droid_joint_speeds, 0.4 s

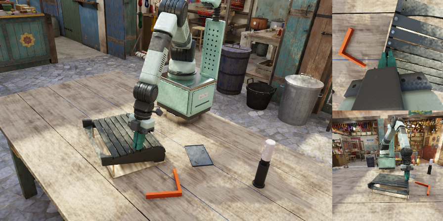R joints -32 48 -8 103 7 19 10, 481 191 116, 19 3 -98, 17 -98 1, 6. Camera 998 838 713, -63 -62 -47, -71 70 5

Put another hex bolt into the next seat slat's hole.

[-0.33, 0.07, -0.35, -0.09, 0.25, 0.16, 0.65, 0.96]
